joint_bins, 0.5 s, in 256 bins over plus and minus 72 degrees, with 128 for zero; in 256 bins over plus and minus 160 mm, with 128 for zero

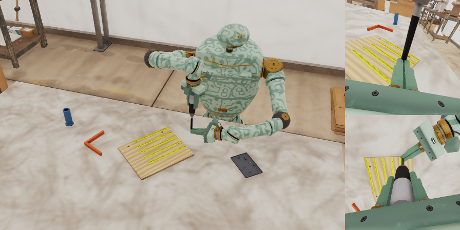R joints 133 28 -91 86 -112 129 -132, 538 -131 288, -2 1 -100, 55 83 0, 30. L joints 79 17 -71 80 145 -54 123, 539 -120 125, -18 -96 -21, -98 19 -1, 1. Torso joints 176. Base. Camera 1832 58 1240, -77 -17 -61, -22 98 0

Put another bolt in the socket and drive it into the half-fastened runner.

128 128 128 128 128 128 128 48 128 128 128 128 128 128 128 22 128 128 128 128
